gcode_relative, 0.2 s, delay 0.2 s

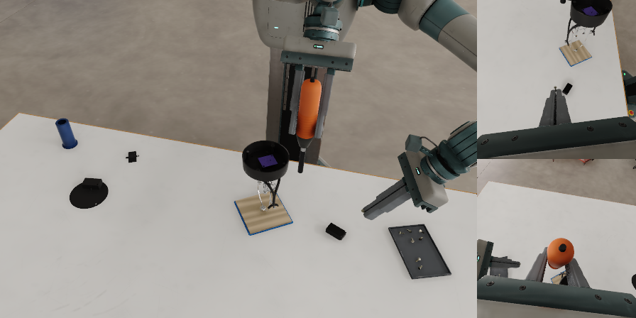R 651 89 1129, 57 0 -82, 0 -100 0, 36. L 627 254 909, 7 -54 -84, -96 -26 9, 2. Base. Camera 1274 125 1626, -71 -19 -68, -26 97 -1

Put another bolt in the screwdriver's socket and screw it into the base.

T1 G91 G1 X0.0 Y0.0 Z0.0 A0.0 B0.0 C0.0 S26.5
T2 G91 G1 X-0.1 Y-43.4 Z23.1 A-8.7 B-3.9 C-0.8 S0.0
